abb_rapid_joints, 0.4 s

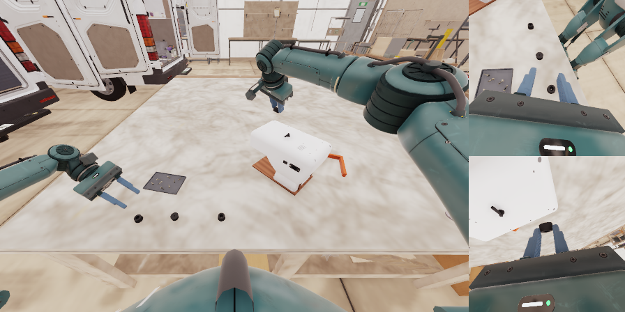R joints 105 9 -103 47 76 -84 -87, 692 -165 278, 44 -34 -83, 78 60 17, 24. L joints 56 69 -68 78 133 -90 65, 405 329 102, -24 -77 -59, -91 39 -15, 42. Torso joints 339. Base. Head 0 40. Camera 114 0 517, 77 0 -64, 0 -100 0
T_ROB_R: MoveAbsJ [105.2,9.2,-103.0,47.2,75.7,-83.7,-86.8], vmax, fine, tool0;
T_ROB_R: g_MoveTo 23.8;
T_ROB_L: MoveAbsJ [56.2,69.0,-67.8,78.4,133.3,-90.2,64.8], vmax, fine, tool0;
T_ROB_L: g_MoveTo 41.9;
Set_torso [339.3];
Set_base [0.0,0.0,0.0];
Set_head [0.1,40.0];

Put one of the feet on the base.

T_ROB_R: MoveAbsJ [101.4,4.9,-109.9,43.8,65.6,-77.5,-91.8], vmax, fine, tool0;
T_ROB_R: g_MoveTo 1.5;
T_ROB_L: MoveAbsJ [52.5,68.5,-70.4,78.2,129.2,-86.4,68.9], vmax, fine, tool0;
Set_base [0.0,-0.2,0.0];
